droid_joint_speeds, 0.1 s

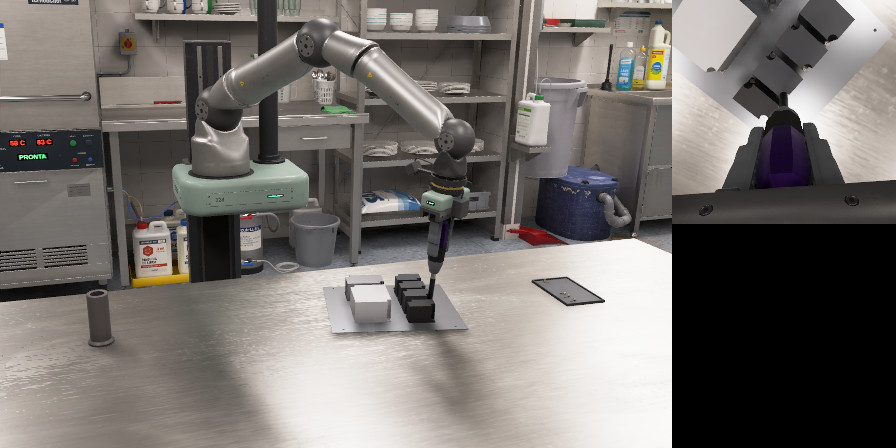R joints -28 58 7 66 -6 62 3, 584 341 155, -8 -5 -100, -53 85 0, 31. Torso joints 583. Base. Camera 1755 -285 595, -90 31 -29, 32 95 2

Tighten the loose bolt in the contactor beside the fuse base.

[0.03, 0.03, 0.08, -0.05, -0.06, 0.01, -0.29, 0.81, 0.000, 0.000, 0.000, 0.00]
